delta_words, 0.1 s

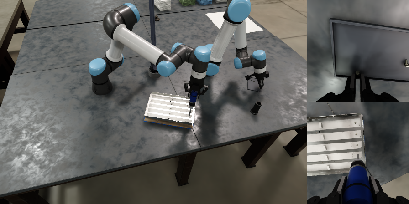R 232 842 814, -1 100 -1, 96 0 -28, 38. L 794 1046 1106, 37 93 -6, 17 0 99, 7. Camera 1076, 0 74 67, 100 0 0

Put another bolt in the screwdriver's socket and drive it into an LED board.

R right 1 up 1 near 1 tipaway 0 close 37 L down 1 tipaway 0 open 2
